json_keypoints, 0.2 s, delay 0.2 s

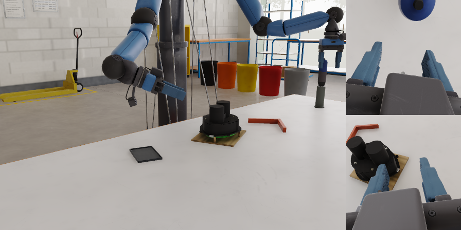R 494 -466 189, 52 76 -40, 82 -57 -1, 50. L 556 389 216, 1 0 -100, 70 71 0, 64. Base. Camera 1285 -1140 389, -75 61 -25, 63 77 -1
{"right": {"points": [431.6, -556.7, 236.8, 465.4, -446.2, 189.2, 522.7, -485.9, 188.8]}, "left": {"points": [555.0, 389.6, 336.3, 585.2, 418.8, 216.4, 526.4, 359.3, 216.3]}, "base": [0.0, 0.0, 0.000]}

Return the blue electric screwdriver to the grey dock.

{"done": true}
